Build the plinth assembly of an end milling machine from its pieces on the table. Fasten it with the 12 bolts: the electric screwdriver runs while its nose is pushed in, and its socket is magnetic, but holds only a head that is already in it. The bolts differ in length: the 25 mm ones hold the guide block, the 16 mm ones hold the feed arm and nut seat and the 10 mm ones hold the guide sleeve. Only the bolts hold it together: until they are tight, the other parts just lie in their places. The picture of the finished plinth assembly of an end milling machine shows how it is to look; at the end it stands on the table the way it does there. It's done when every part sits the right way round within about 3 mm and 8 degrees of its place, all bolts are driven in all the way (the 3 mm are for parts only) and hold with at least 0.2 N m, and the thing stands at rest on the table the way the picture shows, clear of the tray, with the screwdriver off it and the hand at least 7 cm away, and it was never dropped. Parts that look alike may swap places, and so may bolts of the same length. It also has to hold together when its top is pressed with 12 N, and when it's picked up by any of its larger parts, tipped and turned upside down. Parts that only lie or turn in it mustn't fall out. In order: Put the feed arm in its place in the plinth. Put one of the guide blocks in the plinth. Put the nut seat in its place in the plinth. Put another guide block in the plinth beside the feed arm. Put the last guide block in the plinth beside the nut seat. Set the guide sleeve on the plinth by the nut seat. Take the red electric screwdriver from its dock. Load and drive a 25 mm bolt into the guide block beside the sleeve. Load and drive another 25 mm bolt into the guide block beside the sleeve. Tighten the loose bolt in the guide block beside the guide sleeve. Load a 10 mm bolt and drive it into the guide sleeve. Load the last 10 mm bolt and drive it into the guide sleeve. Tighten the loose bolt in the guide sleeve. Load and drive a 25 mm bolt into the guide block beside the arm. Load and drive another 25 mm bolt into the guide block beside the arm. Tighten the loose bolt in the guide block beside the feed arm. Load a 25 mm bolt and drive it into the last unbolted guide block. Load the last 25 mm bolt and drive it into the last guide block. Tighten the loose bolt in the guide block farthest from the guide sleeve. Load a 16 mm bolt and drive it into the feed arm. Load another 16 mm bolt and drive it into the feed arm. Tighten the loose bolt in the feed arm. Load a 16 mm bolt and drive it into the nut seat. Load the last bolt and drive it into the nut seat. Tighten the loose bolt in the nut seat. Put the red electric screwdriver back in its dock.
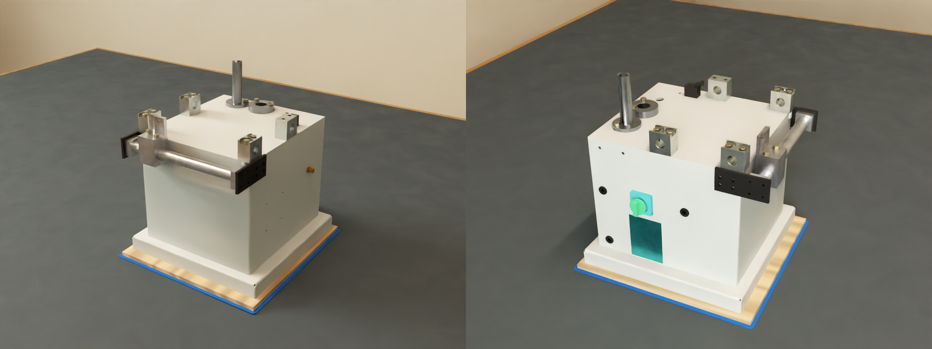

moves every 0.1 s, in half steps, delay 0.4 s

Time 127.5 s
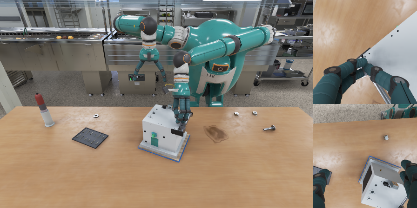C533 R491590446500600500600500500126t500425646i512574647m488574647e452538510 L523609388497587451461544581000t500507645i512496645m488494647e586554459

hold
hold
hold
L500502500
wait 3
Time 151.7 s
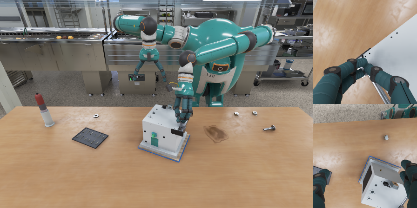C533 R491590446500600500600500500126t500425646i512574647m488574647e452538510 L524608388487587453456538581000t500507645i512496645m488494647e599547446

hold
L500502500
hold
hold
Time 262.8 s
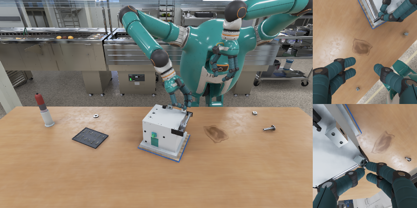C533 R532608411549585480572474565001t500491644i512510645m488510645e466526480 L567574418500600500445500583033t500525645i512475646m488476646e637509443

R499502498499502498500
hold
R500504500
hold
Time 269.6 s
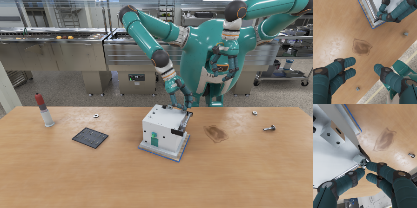C533 R533608410549584478573473562002t500491644i512510646m488510645e467526479 L567574418500600500445500583033t500525645i512475646m488476647e637509443

hold
R500502500
R500500500
hold
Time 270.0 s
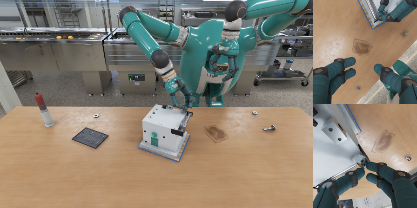C533 R533608410551584481570473566002t500491644i512510646m488510645e467526478 L567574418500600500445500583033t500525645i512475646m488476646e637509443

hold
hold
hold
hold
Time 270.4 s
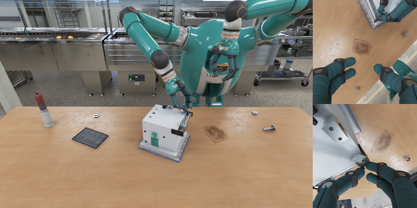C533 R533608410551584481569473567001t500491644i512510646m488510645e467527478 L567574418500600500445500583033t500525645i512475646m488476647e637509443

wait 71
R500500500500496500500
R502500499500492500500
R502498499500490500500
R502498499499488498500
R502500499499486498500
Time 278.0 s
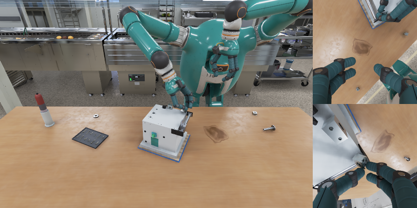C533 R533608410551584481569473567001t500491644i512510646m488510645e467527478 L567574418500600500445500583033t500525645i512475646m488476647e637509443

R504500499500486500500
R504500499500488500500
R502500499500490500500
R500500500500492500500
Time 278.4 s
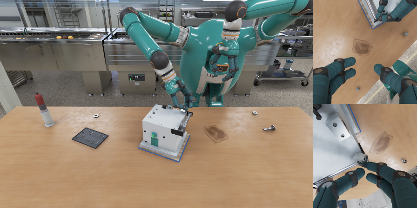C533 R533608410553583485563473573001t500491644i512510646m488510645e468528476 L567574418500600500445500583033t500525645i512475646m488476646e637509443

R499500498
R500502500
R502504499
hold
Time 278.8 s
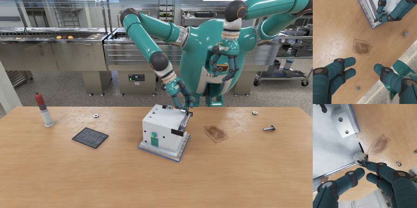C533 R534608410554583490556473578001t500491644i512510646m488510645e468528475 L567574418500600500445500583033t500525645i512475646m488476647e637509443

R500502500
hold
hold
hold
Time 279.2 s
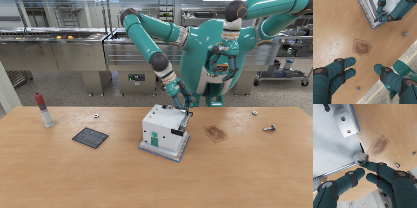C533 R534609410554583491555473579001t500491644i512510646m488510645e469528474 L567574418500600500445500583033t500525645i512475646m488476647e637509443

hold
hold
hold
hold
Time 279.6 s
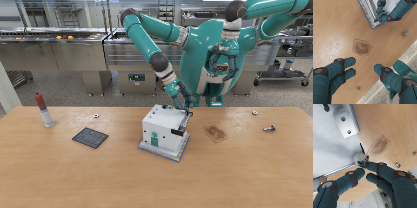C533 R534609410554583491555473579001t500491644i512510646m488510645e469528474 L567574418500600500445500583033t500525645i512475646m488476647e637509443

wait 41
R500500500500498500500
R502500499500494500500
R502500499500492500500
R502500499500488500500
R502498499500486500500
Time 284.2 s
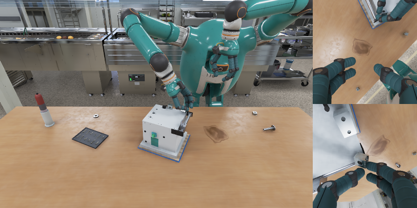C533 R534609410554583491555473579001t500491644i512510646m488510645e469528474 L567574418500600500445500583033t500525645i512475646m488476647e637509443

R502498499499486498500
R500500500499488498500
R500500500500488500500
R503500498500486500500
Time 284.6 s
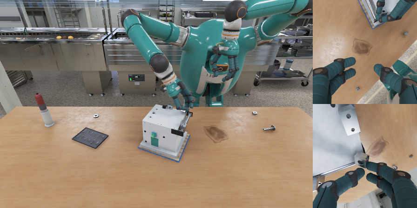C533 R535609410555583495548473583001t500491644i512510646m488510645e470529473 L567574418500600500445500583033t500525645i512475646m488476647e637509443

R503500498500488500500
R502502499500492500500
R500502500500494500500
hold
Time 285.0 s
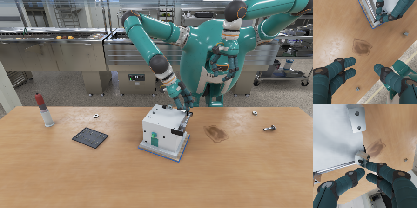C533 R535608410556583500540473588001t500491644i512510646m488510645e471530471 L567574418500600500445500583033t500525645i512475646m488476647e637509443

hold
hold
hold
hold
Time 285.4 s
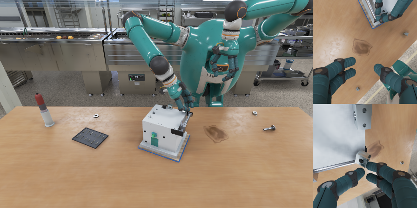C533 R535609410556583503535473589001t500491644i512510646m488510645e472530469 L567574418500600500445500583033t500525645i512475646m488476646e637509443

hold
hold
hold
hold
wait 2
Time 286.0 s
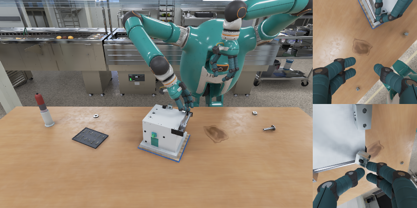C533 R535609410556583503535473589001t500491644i512510646m488510645e472531469 L567574418500600500445500583033t500525645i512475646m488476647e637509443

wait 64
R500500500500498500500
R500500500500496500500
R500500500500494500500
R502500499500490500500
R502498499500488500500
R503498501500488500500
R502500499499488498500
